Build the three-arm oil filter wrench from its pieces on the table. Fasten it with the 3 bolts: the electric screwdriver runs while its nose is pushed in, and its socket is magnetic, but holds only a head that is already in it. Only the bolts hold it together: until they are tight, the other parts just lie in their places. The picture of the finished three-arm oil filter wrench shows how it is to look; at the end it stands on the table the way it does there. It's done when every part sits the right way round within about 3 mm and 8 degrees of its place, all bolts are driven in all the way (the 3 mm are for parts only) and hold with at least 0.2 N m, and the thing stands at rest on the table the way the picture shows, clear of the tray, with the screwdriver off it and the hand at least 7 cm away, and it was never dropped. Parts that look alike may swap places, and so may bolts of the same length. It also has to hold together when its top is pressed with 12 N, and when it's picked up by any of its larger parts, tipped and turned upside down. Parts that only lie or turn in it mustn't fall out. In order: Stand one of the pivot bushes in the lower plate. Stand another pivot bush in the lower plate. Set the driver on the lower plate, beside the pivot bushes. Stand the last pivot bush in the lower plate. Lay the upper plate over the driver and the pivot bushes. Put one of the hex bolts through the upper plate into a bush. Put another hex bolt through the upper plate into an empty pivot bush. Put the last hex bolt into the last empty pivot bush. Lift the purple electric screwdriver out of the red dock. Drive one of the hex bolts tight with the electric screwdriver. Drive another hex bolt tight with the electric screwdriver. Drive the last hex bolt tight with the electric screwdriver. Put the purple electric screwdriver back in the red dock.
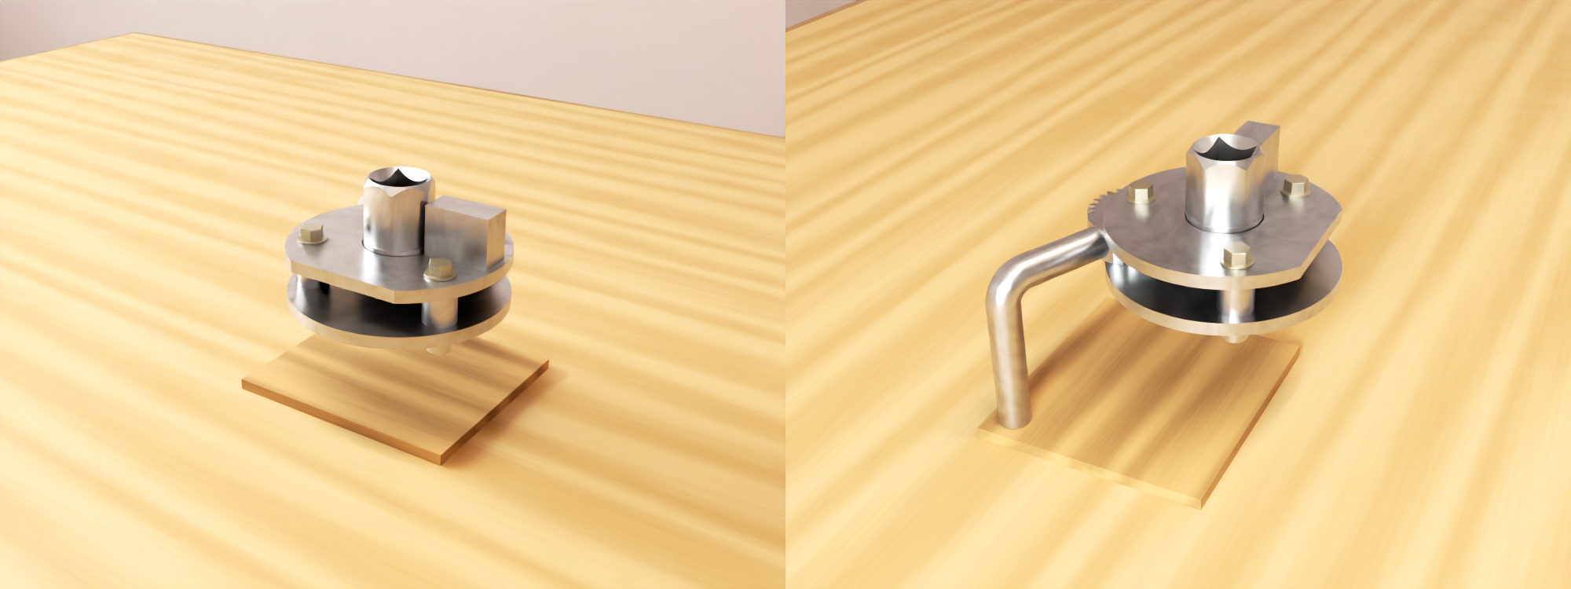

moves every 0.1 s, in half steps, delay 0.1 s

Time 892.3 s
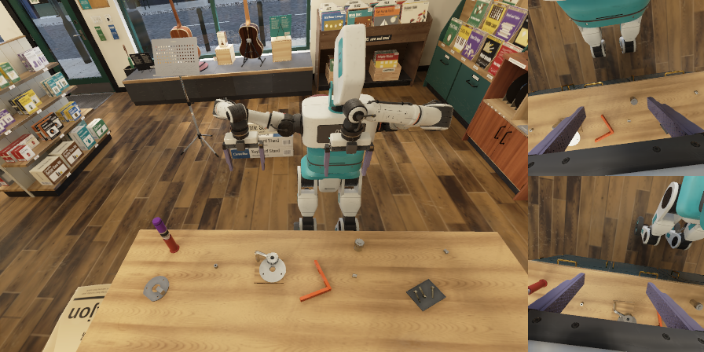C542 R464674452497600501600503492128e436634517 L562667428498600502600502495128e633618442

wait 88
B500500499
R497500503 L496500501 B500500494
R493500510500502500500 L491500501500502500500 B500500486
R488500519500506500500 L482500503500506500500 B500500478
R486500525500506500500 L478500504500508500500 B500500470
R486502525500506500500e496522518 L480500504500506500500 B500500463
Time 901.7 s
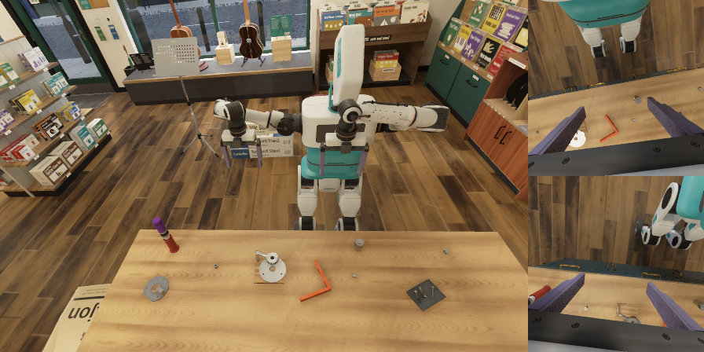C542 R458673461497600501599503484128e434640527 L554667429498600502599502487128e625619438

R486502525500506500500e504502528 L480500504500506500500 B500500457
R490498526502506501500e507494530 L482500505500506500500 B500500451
R490498524502506501500e508494528 L482500505500506500500 B500500445
R490500524500506500500e510496528 L484500505500506500500 B500500439
R495522530511506497500e510490520 L483500507 B500500434
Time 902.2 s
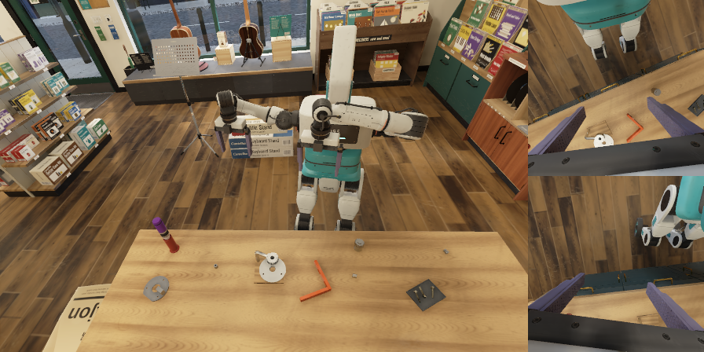C542 R446673490498600501592502461128e440640562 L531667436499600503593502463128e601619431

R499512523511502499500e522462522 L485500508497504501500 B500500430
R499492508501500504500e526458519 L488500505 B500500427
R502488507501500504500 L494500506500504500500 B500500424
R502496507 L494500506500504500500 B500500422
R500500506504500501500 L492500506 B500500420
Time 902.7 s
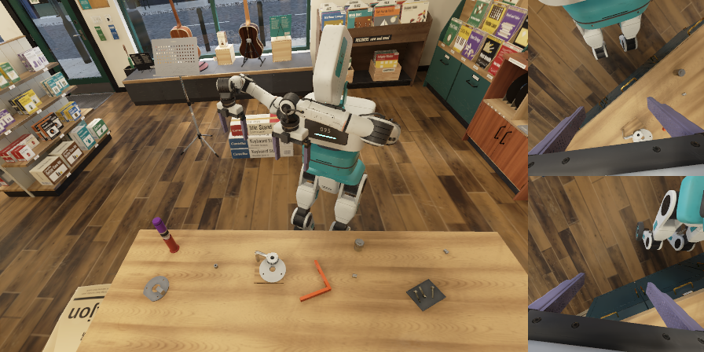C542 R443674530499600506576505435128e461634600 L505667453500600503576502435128e571618427

R500500506 L494500505500502500500 B500500419
R501500504502500501500 L499500504 B500500419
B500500420
L501500498 B500500422
R501500498 L501500496 B500500424
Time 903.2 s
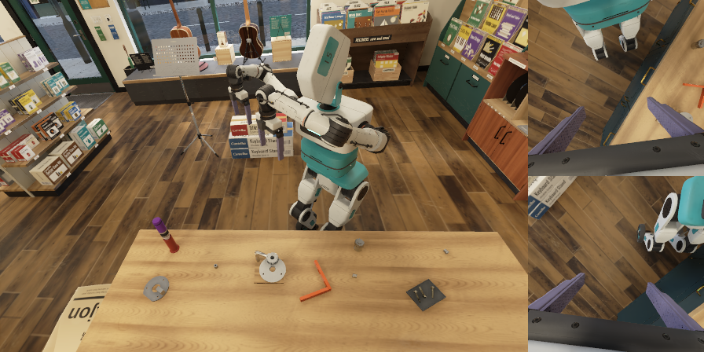C542 R451674570501600508552506415128e490634630 L486667477501600502552502414128e540619433

R499500496498500499500 L504500495500498500500 B500500427
R496500492 L504500493 B500500430
R494500492497500501500 L502500492502498501500 B500500434
R494500494497500503500 L503500490502496501500 B500500440
R494498494495500503500 L504500487500494500500 B500500445
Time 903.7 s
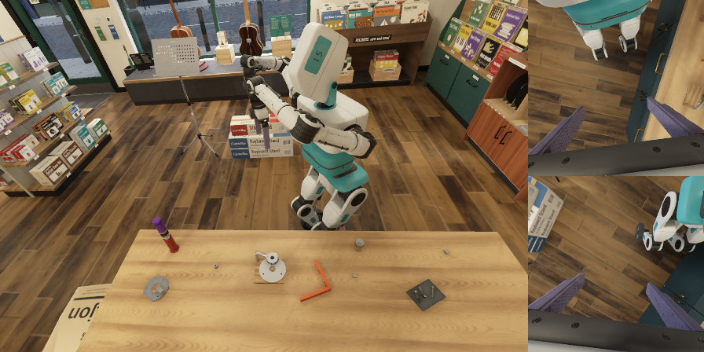C542 R467674599502600505527504404128e520635647 L477667500502600503528502404128e518619441

R489494488494498505500 L503500484 B500500451
R486494485499496504500e480506498 L503500484500496500500 B500500457
R485498483500494500500e468508496 L504500482500494500500 B500500464
R483502480501494498500e466508495 L502500480500494500500 B500500472
R481502479500494500500e468502496 L502500480500494500500 B500500479
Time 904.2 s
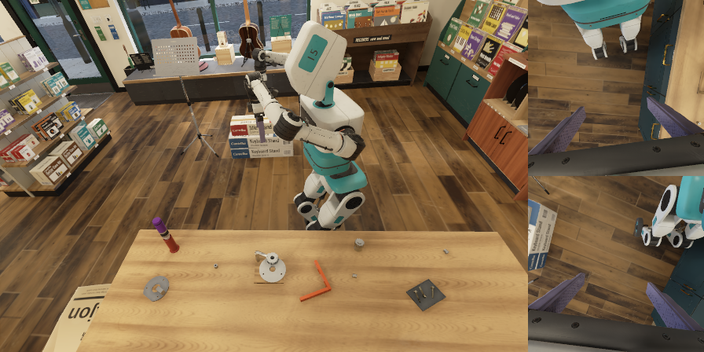C542 R477673612500600502514502401128e533636653 L475667511502600502517502401128e508619446

R479500479500494500500e473494493 L503500478500494500500 B500500486
R479498479500494500500e477486493 L503500478500494500500
R481500479500494500500 L502500480500494500500 B506500499
R485500483500494500500e488484492 L503500484500494500500 B518500500
R487502488 L499502489 B532500500
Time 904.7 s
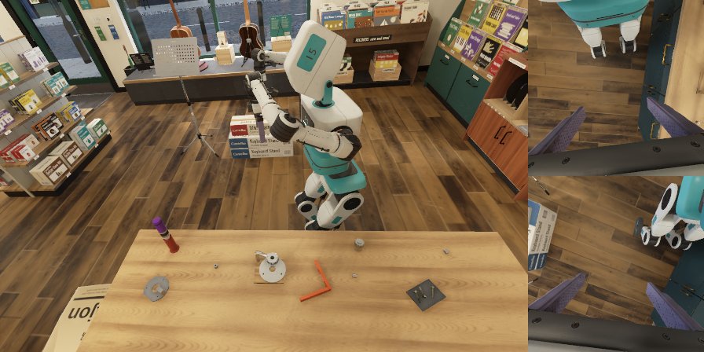C542 R474673609500600503516503401128e528633651 L474666509501600502519502402128e503619442

R489502494e487510500 L494502494501498498500 B545500501
B553500501
R496502499500500500500e502496501 L498502499 B557500501
R500500500e500500500 B557500500
B552500500
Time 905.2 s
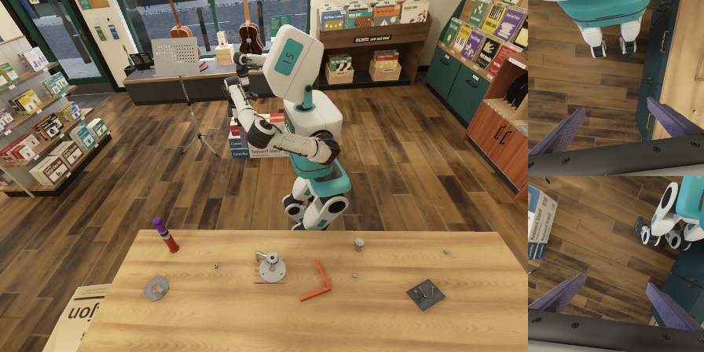C542 R445673602500600503518503402128e498633645 L447667502502600503521502402128e475619435

B544500501
R502498501 B532500501
B518500500
B506500501
R503498499 L504498499 B500500505
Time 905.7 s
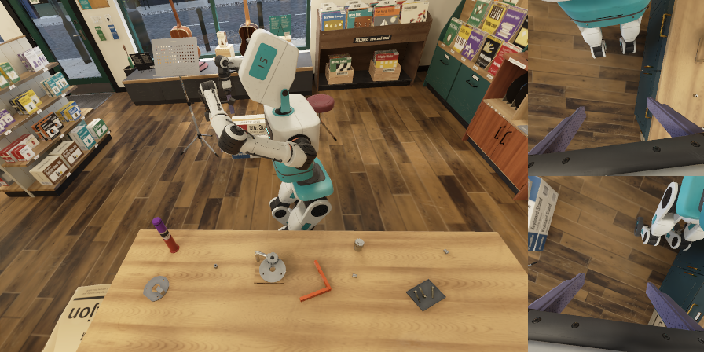C542 R427674598501600503518503402128e482634642 L428667498502600503521502402128e460619432

R496500492500498500500 L504500493499498502500 B499500512
R486500485500496500500 L503500484500496500500 B501500519
R483500480500494500500 L502500480500494500500 B503500526
R484500478500494500500 L502500480500494500500 B504500533
R484500478499494502500 L504500482500494500500 B505500539
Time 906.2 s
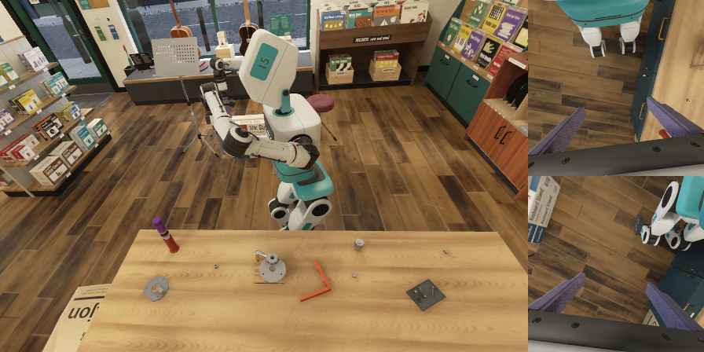C542 R418674588500600503528503404128e470628635 L431667488501600502531502405128e468619423

R486500479499494502500 L505500483500494500500 B505500545
R488500479500494500500 L505500483500494500500e511494485 B505500551
R488500479500494500500 L507500483500494500500 B505501556
R490500480 L509500484500496500500 B506501561
R494500479499496502500 L509500486501496498500 B507500565
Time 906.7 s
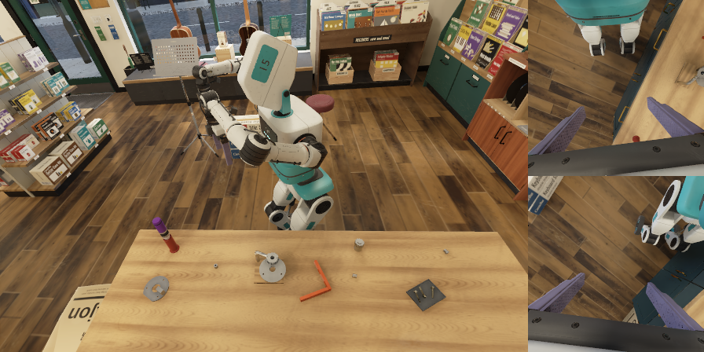C542 R402674563500600503548503413128e448622621 L436667468500600503551502414128e483619412

R493500481500496500500 L506500489501496498500 B507500569
R494500486498496499500 L505500491500496500500 B507500573
R499500485498496499500 L507500490500496500500 B507501576
R500500485499496502500 L509498492500496500500 B507501578
R500500487 L508500494 B508501580
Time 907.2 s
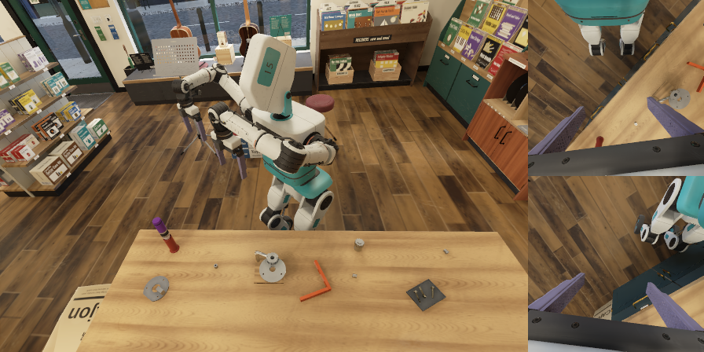C542 R389674517499600503575502434128e412618584 L453667439500600503577502437128e518619400

R499498491500498500500 L505500497 B508500582
L503500499500498500500 B508500582
R501500498 B508501581
B508501581
L501500498 B507501580
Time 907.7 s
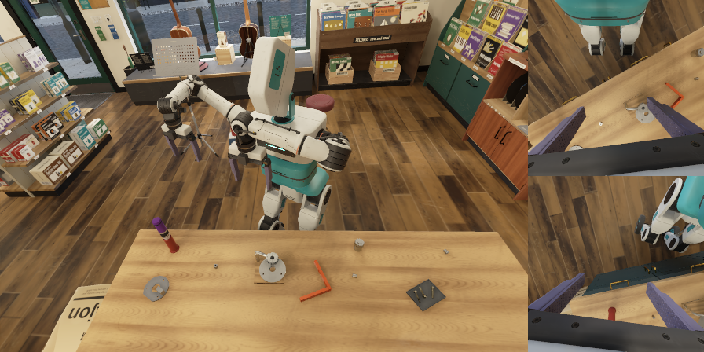C542 R391674471498600502593503462128e392617542 L477667419499600503594502465128e551619403

R499500504 L498500499 B507500578
R498500508 L495500503498502499500 B507500575
R495500509498502499500 L493500502 B507500572
R495500509 L493500502500502500500 B507501569
R495500509500504500500 L493500502500504500500 B507501565
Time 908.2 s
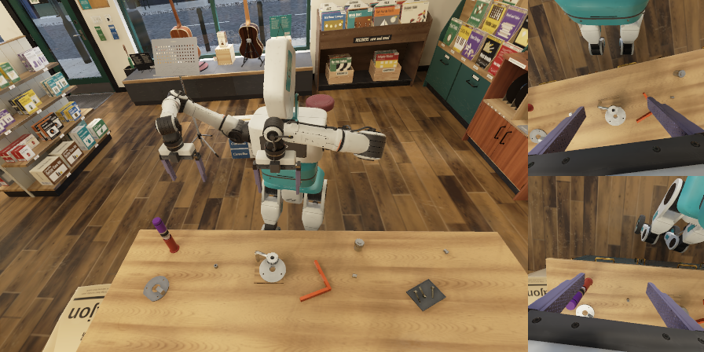C542 R405674435498600501599502490128e385619504 L502667408498600502600502493128e577619414

R494500511 L491500501500504500500 B506500560
R489500513500504500500 L487498500500504500500 B505500555
R486502517498504499500 L485498501500504500500 B505500550
R486500517498504499500 L485500500500504500500 B504500544
R487500515500506500500 L484500499500504500500 B503500538
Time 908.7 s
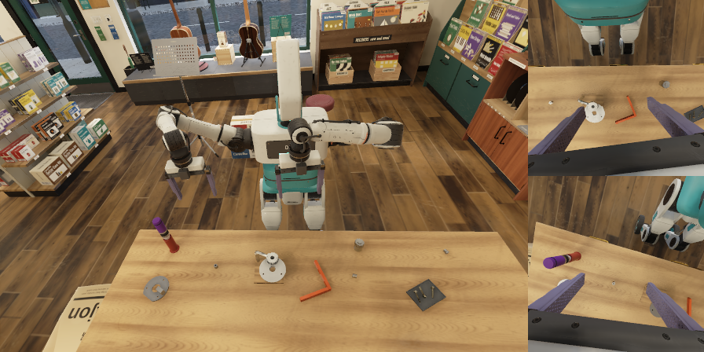C542 R419674413498600500600502508128e384623477 L520667405498600502599502511128e591619425

R484500518 L483500501500506500500 B503500532
R484500518500504500500 L484500499500506500500 B503500525
R482500517500506500500 L480500496500506500500 B502500518
R481500519500508500500 L480500498500506500500 B501500511
R481500521500506500500 L479500500500506500500
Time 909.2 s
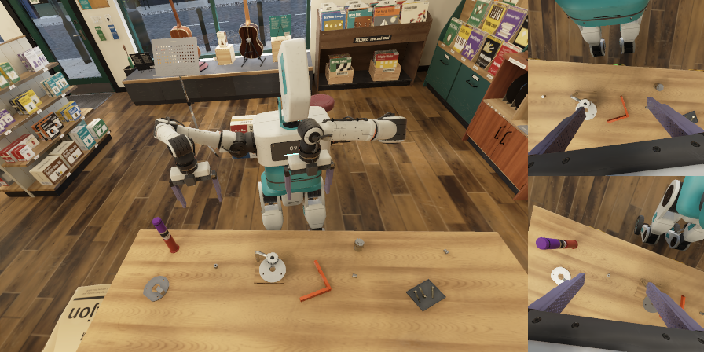C542 R424674407498600500599502513128e384627469 L525667404497600502599502516128e593619430

R481500519500506500500 L482500498500506500500
R485500514 L485502500
R491500508502502501500 L492500499500502500500
hold
hold
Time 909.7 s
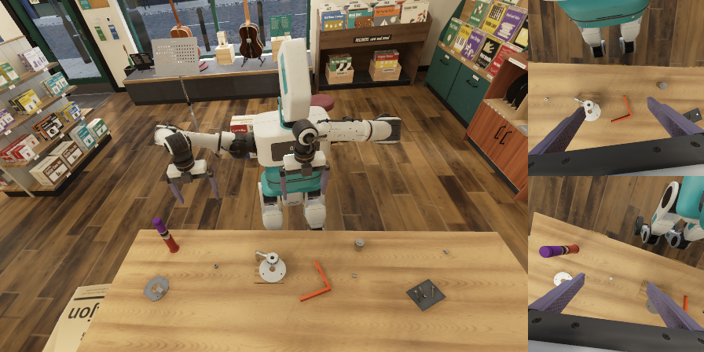C542 R420674411498600500600502509128e381634470 L521667404498600502599502512128e589619429

R499500502 L498500499
hold
hold
hold
hold
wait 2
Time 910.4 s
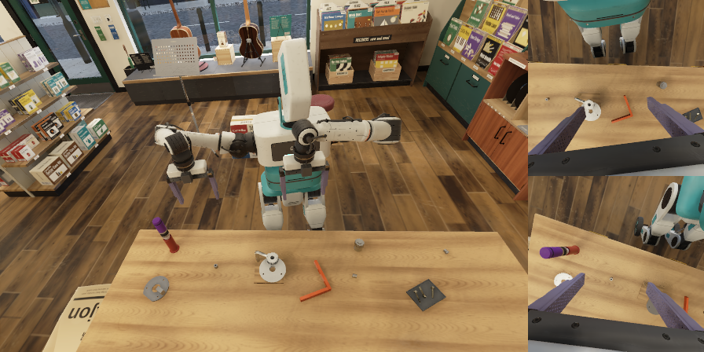C542 R420674411498600500600502509128e381634470 L521667404498600502599502512128e589619429

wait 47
R501502498
R500518487
R502538473498502499484
R505562464494504498500
R506582460490504499468
R505594458487506500500
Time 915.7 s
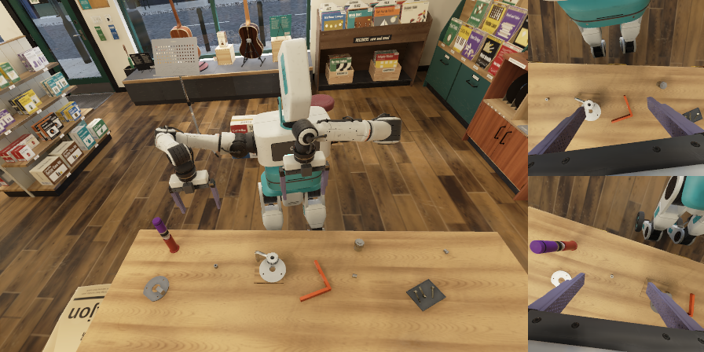C542 R421684405498600498600502507118e381636468 L521667404498600502599502512128e589619429

R503598457485508500472
R501596456485508500500
R497594457485508500484
R493594462485508500500
R494594465484506499484
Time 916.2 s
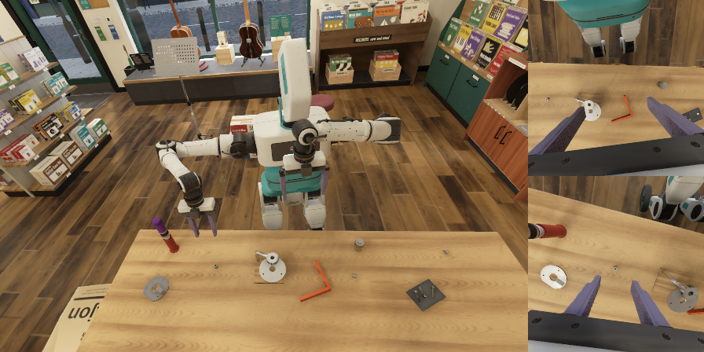C542 R420714392498599485600502499063e378656465 L521667404498600502599502512128e589619429

R498594466484506499500e503594505
R501594469485508500486e504550508
R500592473487508502500
R500592475487508502500
R500584481e510556507
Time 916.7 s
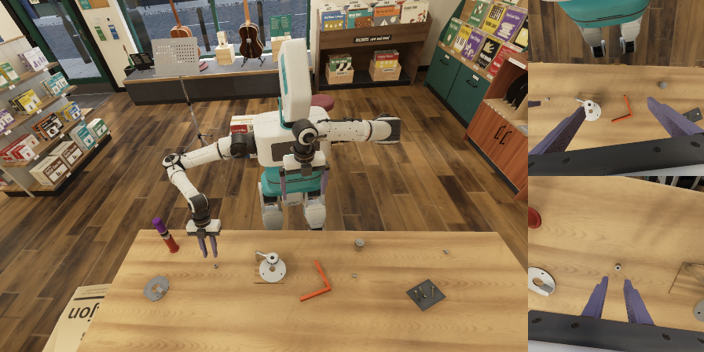C542 R420737385496596473600502493033e378672467 L521666404498600502599502512128e589619429

R502568488494502500500
R501542496
R499518502500500500503
R500504500500500500500
hold
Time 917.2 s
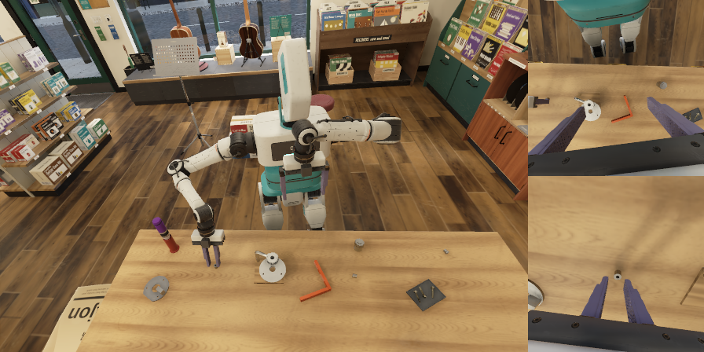C542 R420750383496595470600502491033e381681468 L521667404498600502599502512128e589619429

hold
R500498500500500500503
R500498500500500500494
R500500500
hold
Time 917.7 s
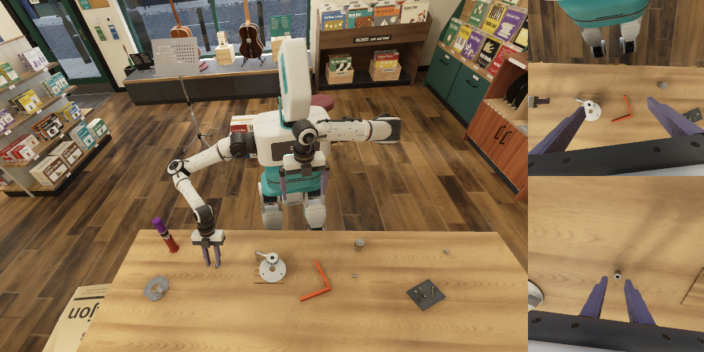C542 R420750383496595470600502491034e381681468 L521667404498600502599502512128e589619429

hold
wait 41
R500504500
R502508501
R503514503
R503522505
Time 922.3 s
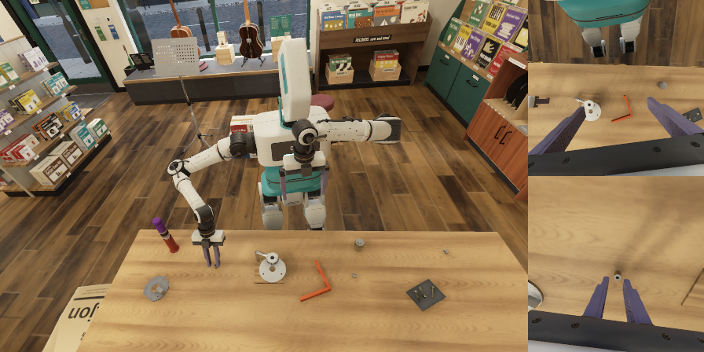C542 R421751383496595470600502491030e381682468 L520667404498600502599502512128e589619429

R501520503
R500510500
R501502498
hold
hold
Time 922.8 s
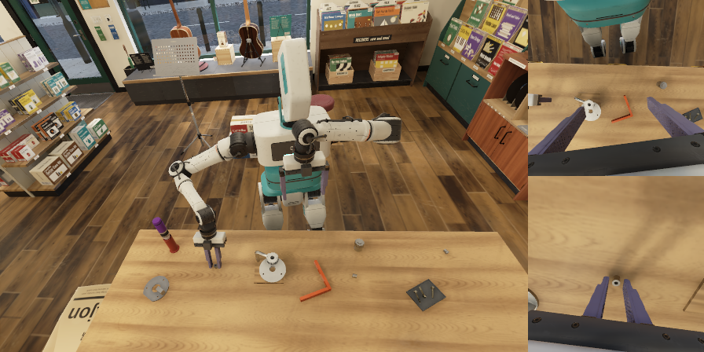C542 R421754383496595470600502491030e381684468 L521667404498600502599502512128e589619429

R500500500500500500471
hold
hold
hold
hold
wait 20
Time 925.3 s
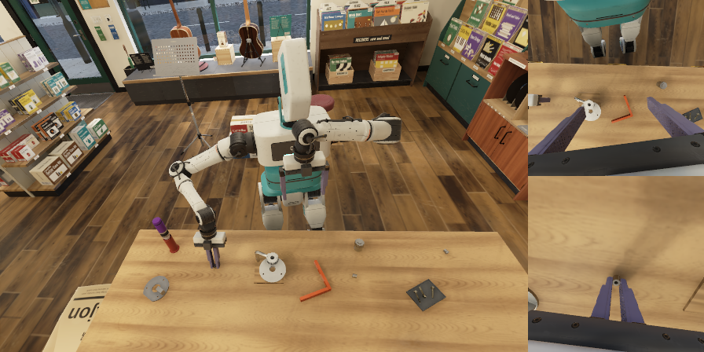C542 R421754383496595470600502491015e381684468 L521667404498600502599502512128e589619429

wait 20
R502490501
R508470501
R526452498500496500500e502502486
R549444497500488500500
R572444498502482501500
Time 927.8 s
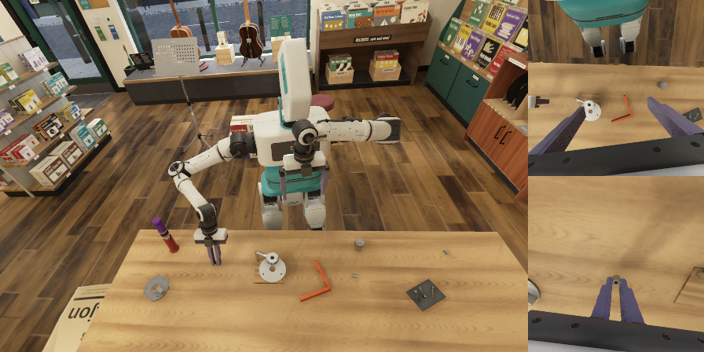C542 R427745383497595469600502496015e382684465 L521667404498600502599502512128e589619429

R588446501502478501500
R594450500500476500500
R594458500501476498500e547546437
R597464499501476498500e549534432
R598468495498476499500e542504425
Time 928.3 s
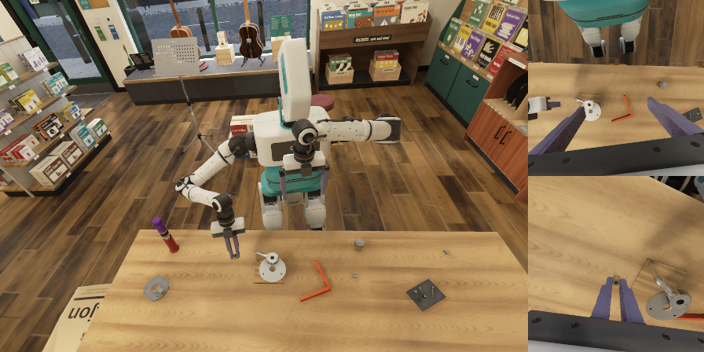C542 R453732383504595470598502518015e393695447 L520667404498600502599502512128e589619429

R598472495500476500500e543492423
R601474498501474498500e544486426
R599480500501476498500e545478430
R593488498501482498500e551484438
R578500498501486498500e542488454
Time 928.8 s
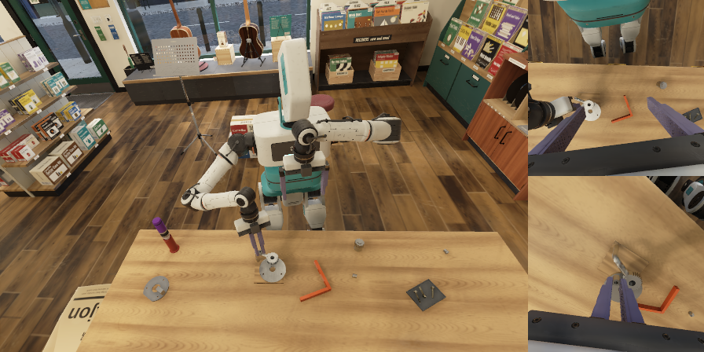C542 R478726382509595471593503537015e404692430 L521667404498600502599502512128e589619429

R551520497499492497500
R524528497
R507520498
R501508498
hold
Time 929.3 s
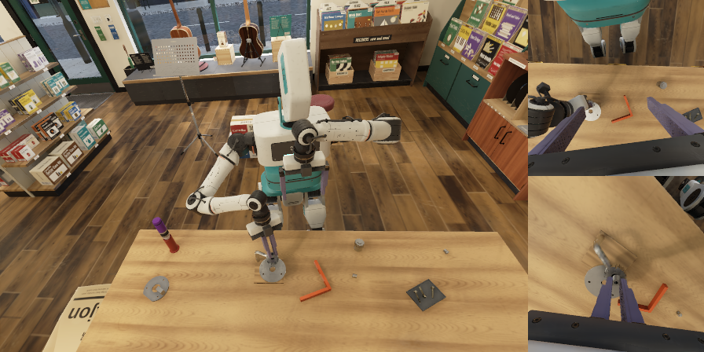C542 R487731382512595471591502542015e411692424 L520667404498600502599502512128e589619429

hold
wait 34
R500502500
R499504497
R499506497
R501504498
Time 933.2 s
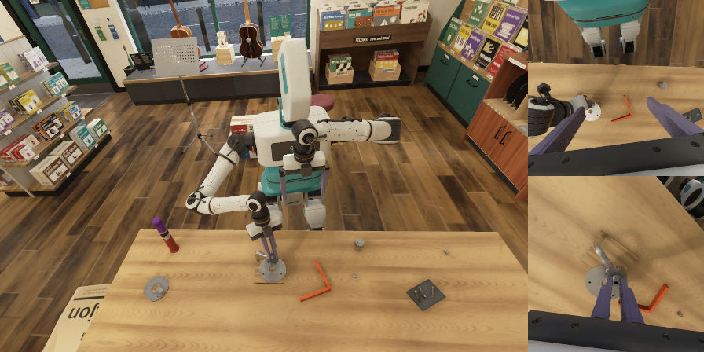C542 R487732381511595471591502542015e410693425 L520667404498600502599502512128e589619429

R501504498
R500506500
R500506500
hold
hold
hold
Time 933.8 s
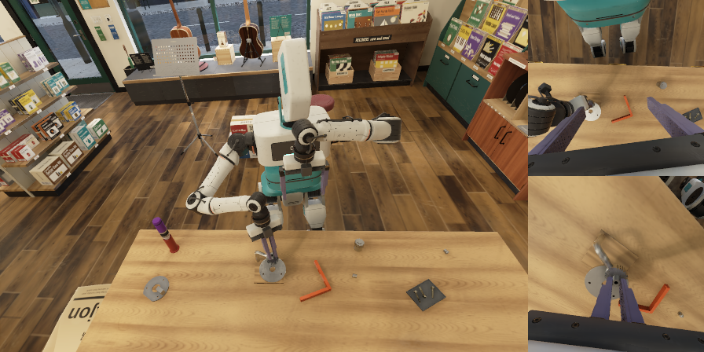C542 R487732381512595471591501542015e410693425 L521667404498600502599502512128e589619429

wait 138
R497504501
R496504501
hold
R496504499
R498504499
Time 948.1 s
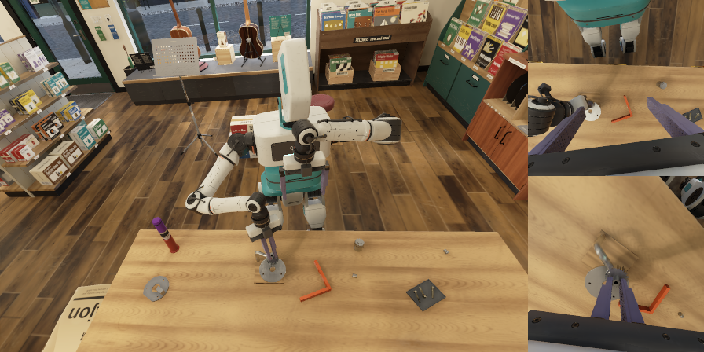C542 R487733381512595471591501542015e410693425 L521667404498600502599502512128e589619429

hold
hold
R500502500
hold
hold
hold
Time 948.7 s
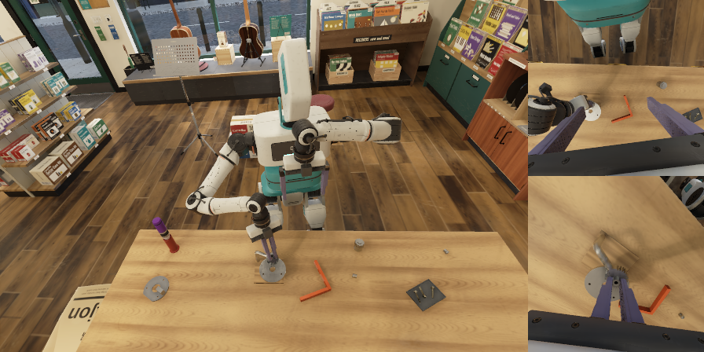C542 R487733381512595471591501542015e410693425 L521667404498600502599502512128e589619429

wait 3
R501502498
R501504498
hold
R498502499
hold
hold
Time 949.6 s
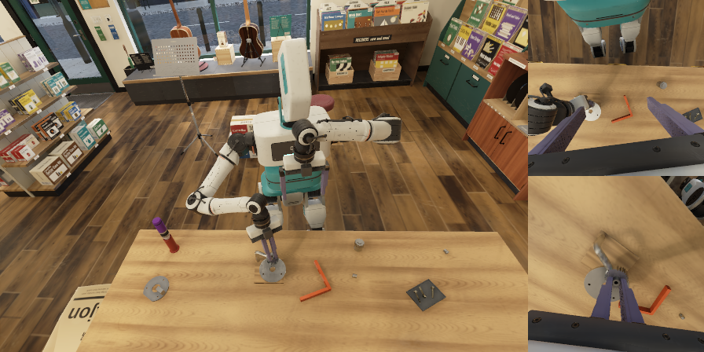C542 R487734381512595472591501542015e410693425 L521667404498600502599502512128e589619429

hold
hold
hold
R501502498500500500515
R501502498500500500510
hold
hold
R500500500
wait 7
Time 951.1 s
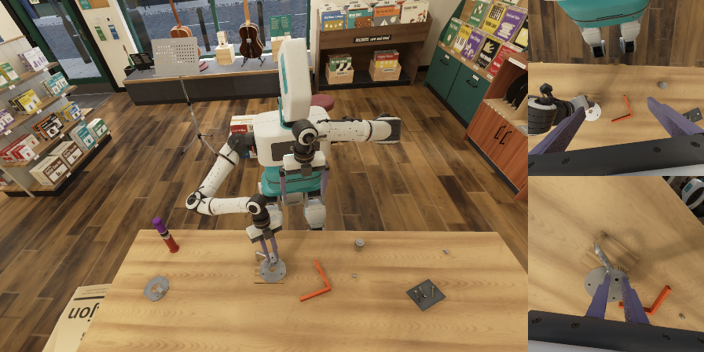C542 R487734381512595472591501542025e410693425 L521667404498600502599502512128e589619429

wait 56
R498486499 L508512496
R496464501 L519530487500498500490
R482448498 L532550479499490497500
R463436492 L544566474497482495477
R444432491 L547574471496474492500
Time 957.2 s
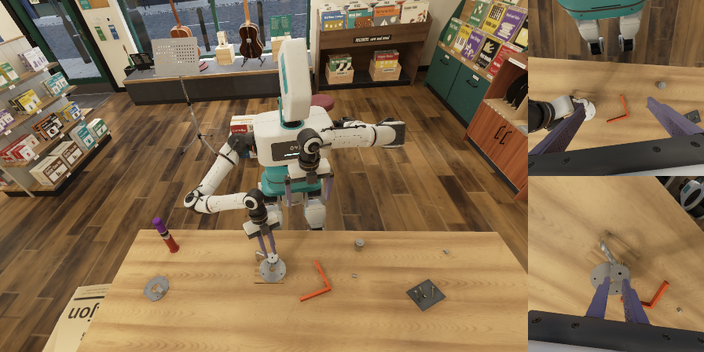C542 R483723380512595471591501542025e407688424 L527677399499600501598500520124e595624428

R432432489e451438516 L550576468495468490468
R426436487 L551576466493466489500e521520498
R427440485502500501500 L551576464491464489487
R436448490 L554576462490464491500
R449460496 L556578461490466491487
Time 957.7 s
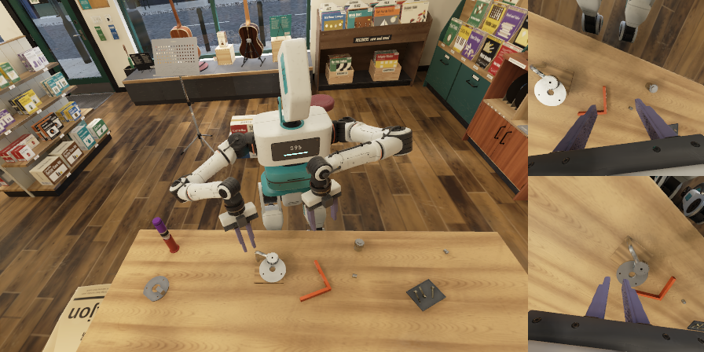C542 R463706377512595472591501542025e395675431 L542699390510599496586494551079e601631427

R469474499 L556578461490466493500
R487490500 L552578462490466493487e510526495
L549578463488466492500
L545576464486466491488
L547576464486466491500
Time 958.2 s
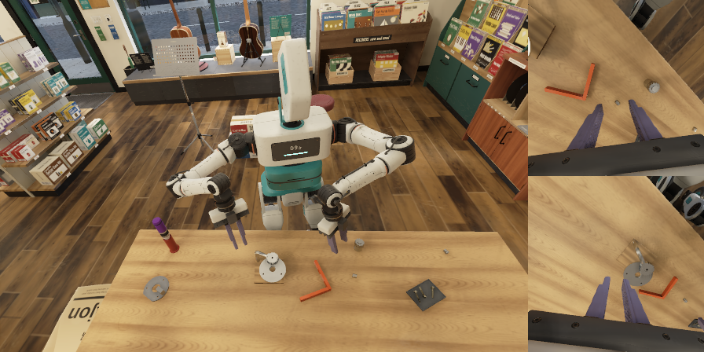C542 R459702377512595472591501542025e393673433 L557720380520598490564495577041e604640425

L547576464485468493490
L544576468487470494500
L541578469487474494500e492536491
L530574478490482497500
L518564489494490498500
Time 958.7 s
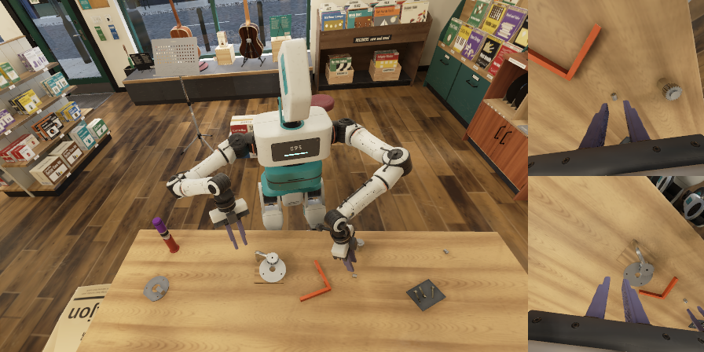C542 R459703377512595472591501542025e394674433 L569742373528595486541501591031e602651422

L508544496
L501524498498500499503
hold
L500502500
hold
